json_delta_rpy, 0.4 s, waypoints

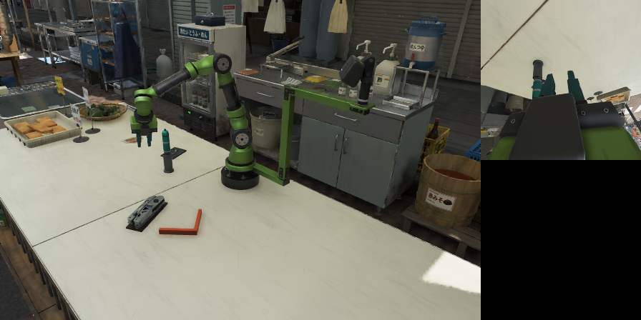R 328 -215 211, -10 -35 -93, 91 -40 6, 28. Camera 954 982 785, -62 -64 -45, -72 69 1

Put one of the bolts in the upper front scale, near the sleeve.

{"arm": {"position": {"x": -78.7, "y": -77.5, "z": 36.9}, "rotation": {"roll": -9.0, "pitch": 3.1, "yaw": -22.8}}}
